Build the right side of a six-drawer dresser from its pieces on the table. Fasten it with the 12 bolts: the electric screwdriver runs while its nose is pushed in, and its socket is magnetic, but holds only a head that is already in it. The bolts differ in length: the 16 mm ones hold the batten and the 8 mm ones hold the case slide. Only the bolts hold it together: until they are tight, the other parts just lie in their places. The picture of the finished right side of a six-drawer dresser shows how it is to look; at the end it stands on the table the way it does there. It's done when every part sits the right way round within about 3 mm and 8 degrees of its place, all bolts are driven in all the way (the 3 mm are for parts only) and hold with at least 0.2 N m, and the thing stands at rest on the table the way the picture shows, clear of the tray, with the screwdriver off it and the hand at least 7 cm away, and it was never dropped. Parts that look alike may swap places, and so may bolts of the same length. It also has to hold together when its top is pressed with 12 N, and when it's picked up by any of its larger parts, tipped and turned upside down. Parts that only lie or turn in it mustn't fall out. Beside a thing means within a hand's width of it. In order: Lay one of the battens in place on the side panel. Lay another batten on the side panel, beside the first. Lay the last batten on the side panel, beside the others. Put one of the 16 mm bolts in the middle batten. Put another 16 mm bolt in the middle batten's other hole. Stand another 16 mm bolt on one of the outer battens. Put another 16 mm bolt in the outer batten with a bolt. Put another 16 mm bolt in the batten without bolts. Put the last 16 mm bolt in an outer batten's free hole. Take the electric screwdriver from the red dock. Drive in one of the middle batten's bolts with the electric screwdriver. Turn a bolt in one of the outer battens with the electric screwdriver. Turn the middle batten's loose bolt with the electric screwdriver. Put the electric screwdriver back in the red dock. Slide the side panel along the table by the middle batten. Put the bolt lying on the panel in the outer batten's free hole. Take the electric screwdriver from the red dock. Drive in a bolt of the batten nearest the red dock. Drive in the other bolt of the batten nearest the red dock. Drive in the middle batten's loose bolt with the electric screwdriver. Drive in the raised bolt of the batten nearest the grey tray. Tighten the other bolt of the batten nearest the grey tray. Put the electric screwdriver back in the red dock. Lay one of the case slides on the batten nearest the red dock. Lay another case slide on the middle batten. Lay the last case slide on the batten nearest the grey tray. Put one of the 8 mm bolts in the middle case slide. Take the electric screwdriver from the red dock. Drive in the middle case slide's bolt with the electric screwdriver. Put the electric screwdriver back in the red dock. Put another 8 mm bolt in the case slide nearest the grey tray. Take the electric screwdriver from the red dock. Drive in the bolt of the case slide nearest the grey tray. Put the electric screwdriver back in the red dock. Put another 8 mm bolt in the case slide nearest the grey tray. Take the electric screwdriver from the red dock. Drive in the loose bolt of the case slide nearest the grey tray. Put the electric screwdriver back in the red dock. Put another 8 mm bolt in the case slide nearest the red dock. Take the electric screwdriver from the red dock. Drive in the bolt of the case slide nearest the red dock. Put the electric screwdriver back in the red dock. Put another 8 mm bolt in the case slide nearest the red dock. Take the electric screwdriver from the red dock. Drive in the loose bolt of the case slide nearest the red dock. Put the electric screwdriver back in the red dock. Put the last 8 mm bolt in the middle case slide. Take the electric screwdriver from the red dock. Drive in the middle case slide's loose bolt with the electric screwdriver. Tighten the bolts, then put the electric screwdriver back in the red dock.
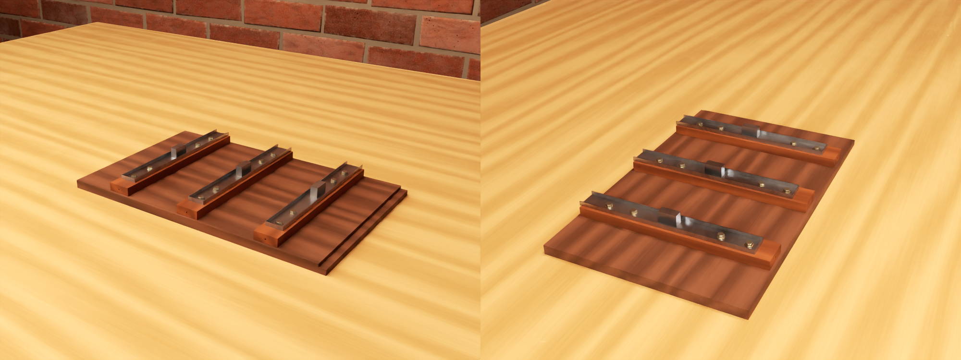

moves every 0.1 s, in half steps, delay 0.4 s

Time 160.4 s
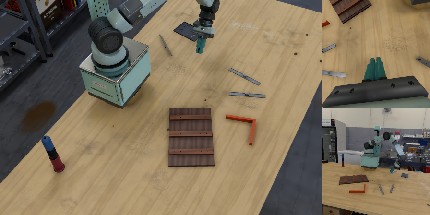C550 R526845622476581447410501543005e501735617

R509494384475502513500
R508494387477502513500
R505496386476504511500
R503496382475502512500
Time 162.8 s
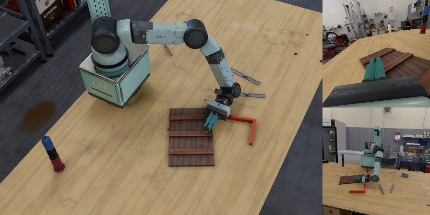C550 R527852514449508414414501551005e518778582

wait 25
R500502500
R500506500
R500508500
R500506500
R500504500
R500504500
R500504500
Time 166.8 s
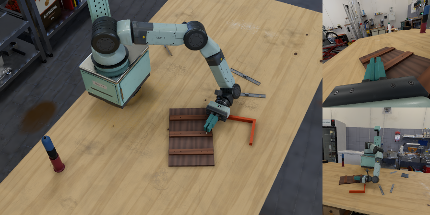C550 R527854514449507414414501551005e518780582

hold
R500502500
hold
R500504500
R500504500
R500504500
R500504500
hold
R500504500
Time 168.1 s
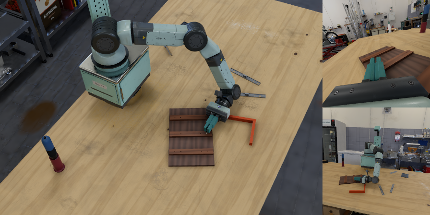C550 R527855514449507414414501551005e518781581

hold
R500504500
hold
R500504500
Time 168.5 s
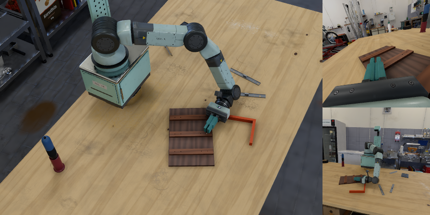C550 R527856514449507414414501551005e518782581

hold
hold
hold
hold
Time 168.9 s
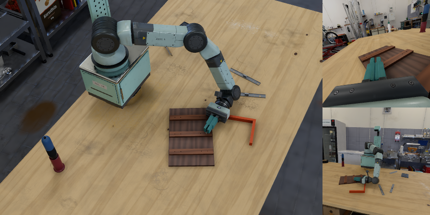C550 R527856514449507415414500552005e518783581

R502504499
R501504497
R499504498
R497504499
R498504501
R500502500502500499500
R501502502
R501504502
hold
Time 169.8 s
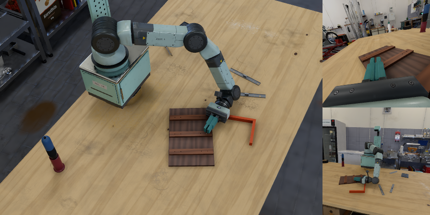C550 R527856514449507414414501551005e518783581

R504504500
hold
hold
R502502499
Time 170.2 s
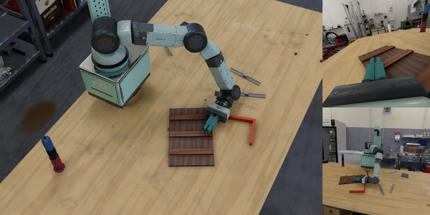C550 R527856514449507414414501552005e518783581

R503504497
R501504497
R499502498
R498502496
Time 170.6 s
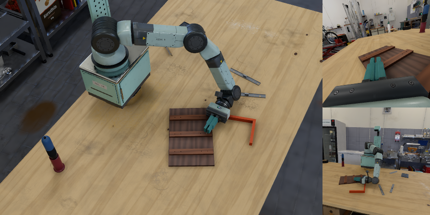C550 R527856514448507415415500552005e517783581

R497504499
R497502499500502500500
hold
R498504501
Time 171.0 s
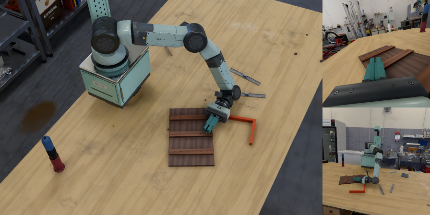C550 R527856514449507415414500552005e518783581

hold
R496502502
R496504502502502499500
hold
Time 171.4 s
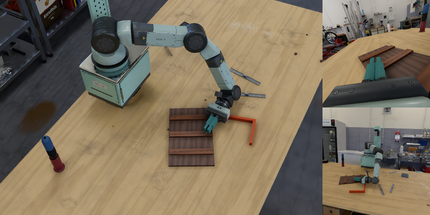C550 R527856514448507415415501552005e518783581

R495504504
R496504506
R499504507
R500504509
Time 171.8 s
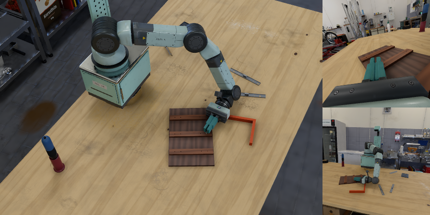C550 R527856514448507415415501553005e518783581

hold
R504504509
hold
R504504505
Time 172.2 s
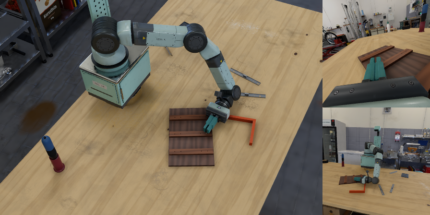C550 R527856514447507415415501553005e518783581

R503502503500500500500
R503500501500498500500
R502496499
R499496498
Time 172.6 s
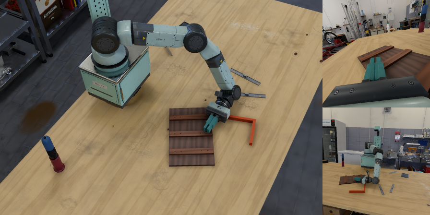C550 R527856515447507415415500553005e517783581

R499498498
R500502500
R500504500
R500504500
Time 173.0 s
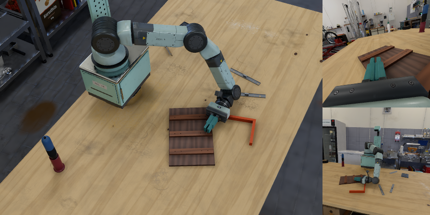C550 R527856515448507415415500552005e518783581

R500506500
hold
R498504501
hold
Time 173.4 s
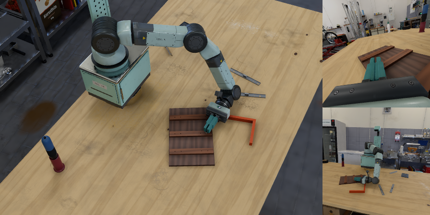C550 R527856515448507415415500552005e517783581

R502504499
hold
R504502498499498498500
R504502498
R505502496
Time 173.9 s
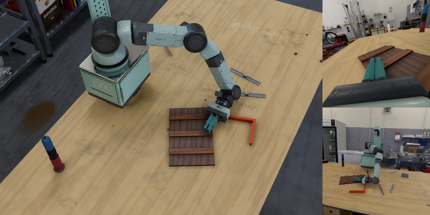C550 R527856515448507415415501552005e517783581

R506502495
R506502493
R504502494500500500500
R500500496
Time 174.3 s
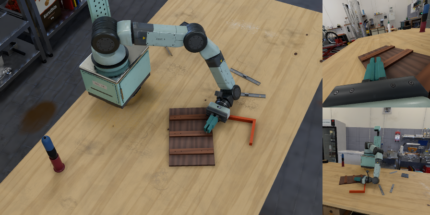C550 R527856515448507415414500552005e517783581

R497498499
R496496502500502500500
hold
R498500501
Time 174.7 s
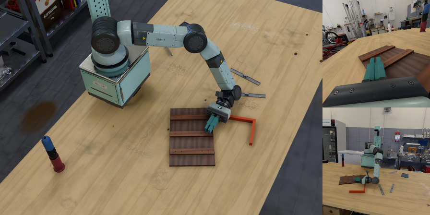C550 R528856514448507415414500552005e517784581

R498504501
R498504501
R500504500
R500506500500498500500
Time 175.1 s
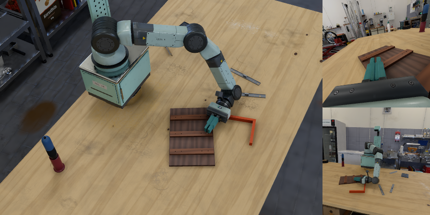C550 R528856514448507415415500553005e518783581

hold
hold
R498504501
hold
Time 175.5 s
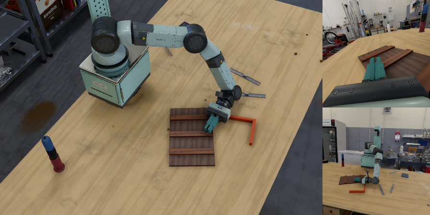C550 R528856514448507415415500553005e517784581

R499504498
R498504496
hold
R495504494
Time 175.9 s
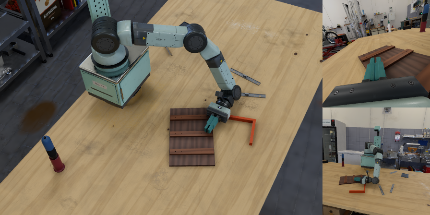C550 R528856514448507415414500552005e517783581

hold
R492504493
hold
hold
R497502497
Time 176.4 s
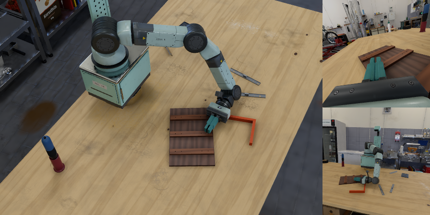C550 R528856514448507415414500552005e517783581

R499502498
R500504500
R501504502
R502502504500498500500
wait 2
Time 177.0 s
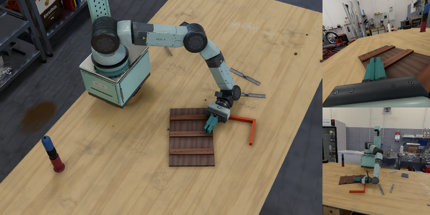C550 R528856514448507415414500552005e517783581

R501504502
hold
R499504503
R497504503
R495502502
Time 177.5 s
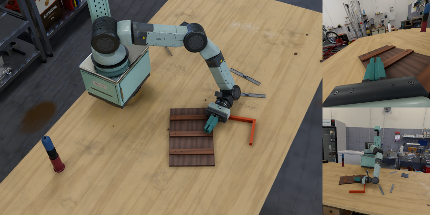C550 R528856514449507414414500551005e518783581

R495504502
R494504505
R494504505
R493502503
R494502505
